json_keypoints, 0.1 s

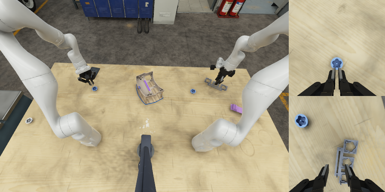R 495 -509 87, 0 0 -100, 92 -40 0, 40. L 443 423 77, -17 -12 -98, -58 81 0, 7. Camera -93 3 810, 51 2 -86, 5 -100 0
{"right": {"points": [494.7, -509.0, 207.1, 467.4, -497.0, 87.0, 522.1, -520.7, 87.1]}, "left": {"points": [463.0, 437.8, 194.6, 435.1, 434.1, 77.2, 450.6, 412.2, 77.3]}}

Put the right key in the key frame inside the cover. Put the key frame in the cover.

{"right": {"points": [494.4, -527.0, 198.1, 468.6, -512.8, 78.0, 520.5, -540.9, 78.1]}, "left": {"points": [463.0, 437.7, 194.7, 434.6, 434.7, 77.3, 451.1, 411.6, 77.3]}}
